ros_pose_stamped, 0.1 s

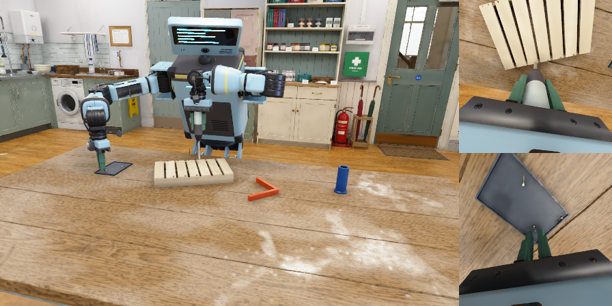R 565 -321 30, 0 0 -100, 56 83 0, 10. L 399 57 191, -1 0 -100, 1 -100 0, 35. Base. Camera 1623 489 491, -93 -22 -31, -24 97 2
right_pose: {position: {x: 0.5647, y: -0.3212, z: 0.0299}, orientation: {x: -0.291, y: -0.957, z: 0.001, w: 0.001}}
right_gripper: {position: 0.0102}
left_pose: {position: {x: 0.3990, y: 0.0565, z: 0.1907}, orientation: {x: 1.000, y: 0.005, z: -0.004, w: 0.002}}
left_gripper: {position: 0.0353}
base: {forward: 0.0000, left: 0.0000, turn_left: 0.000}

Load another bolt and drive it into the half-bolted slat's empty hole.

right_pose: {position: {x: 0.5638, y: -0.3209, z: 0.0205}, orientation: {x: -0.291, y: -0.957, z: 0.001, w: 0.001}}
left_pose: {position: {x: 0.3990, y: 0.0564, z: 0.1867}, orientation: {x: 1.000, y: 0.006, z: -0.004, w: 0.000}}
left_gripper: {position: 0.0254}
base: {forward: 0.0001, left: 0.0001, turn_left: 0.000}
